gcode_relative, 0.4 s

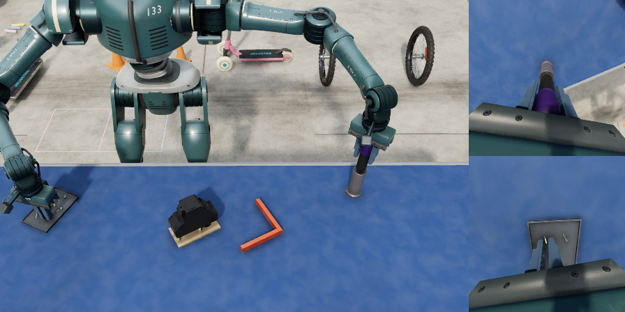R 491 -278 20, 0 0 -100, -25 -97 0, 8. L 396 656 165, 0 0 -100, -65 -76 0, 35. Base. Camera 1233 290 1035, -69 -1 -72, 0 100 -1

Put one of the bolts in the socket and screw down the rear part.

T1 G91 G1 X0.3 Y0.0 Z-3.8 A0.0 B0.0 C0.0 S9.2
T2 G91 G1 X0.0 Y0.0 Z0.0 A0.0 B0.0 C0.0 S0.0
